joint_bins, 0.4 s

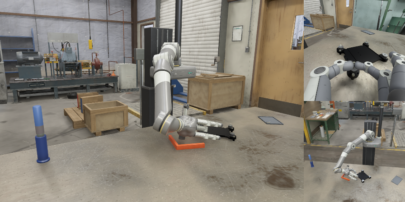R joints 44 93 14 40 -23 136 -110, 557 -178 47, -18 94 -29, 98 21 7, 1, tips 0 -14 158, 30 105 171, 0 10 160, -30 105 171. Torso joints 797. Base. Camera 1328 -952 426, -83 52 -22, 53 85 0

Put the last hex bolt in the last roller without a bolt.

128 128 128 128 128 128 128 20 128 125 128 128 136 123 128 133 128 128 136 123 128 128 128 128
